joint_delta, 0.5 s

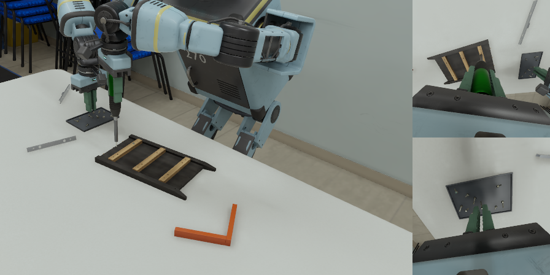R joints 153 41 -143 124 -85 52 158, 420 -238 803, 0 0 -100, 100 4 0, 8. L joints 134 12 -91 82 102 -93 50, 530 16 968, 0 0 -100, -34 -94 0, 31. Torso joints 349. Base. Camera 1222 830 1461, -70 -51 -50, -62 78 8

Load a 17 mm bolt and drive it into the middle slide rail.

R500500500500500500500501 L488503496506489509503469
